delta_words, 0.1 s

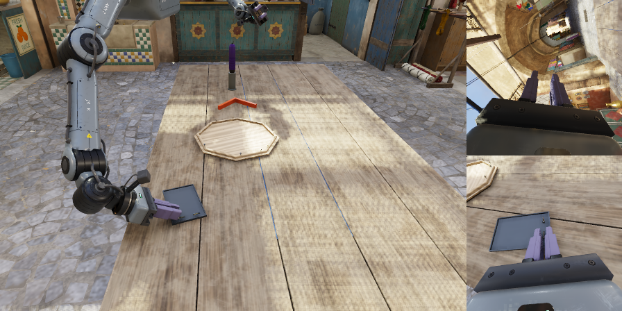R -151 559 599, 75 56 35, 42 0 -91, 10. L 118 184 1422, 4 -21 -98, 60 79 -14, 27. Base. Camera 595, 0 54 84, 100 -1 0

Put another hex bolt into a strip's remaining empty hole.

R right 2 away 1 tipaway 0 L right 0
